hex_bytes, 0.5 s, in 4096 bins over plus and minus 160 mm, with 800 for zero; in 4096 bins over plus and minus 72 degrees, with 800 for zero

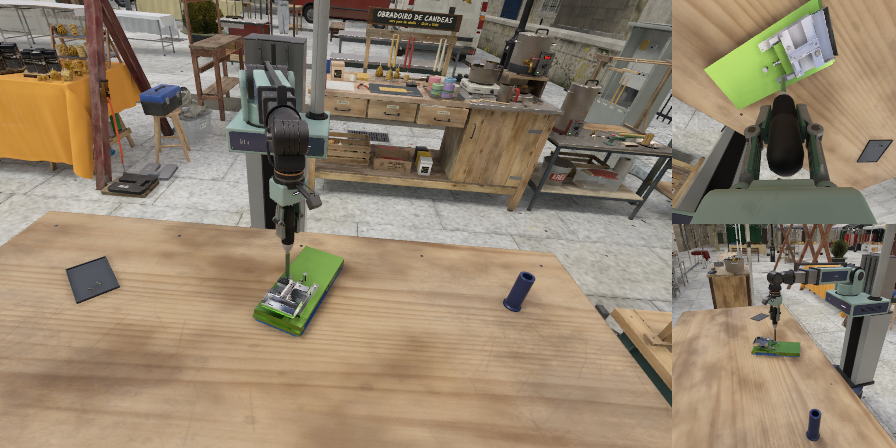R -79 485 665, -2 100 -2, -73 -3 -68, 31. Base. Camera 686, 4 57 82, 100 -8 0

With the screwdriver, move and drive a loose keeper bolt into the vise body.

800800800800800800FFE800800800
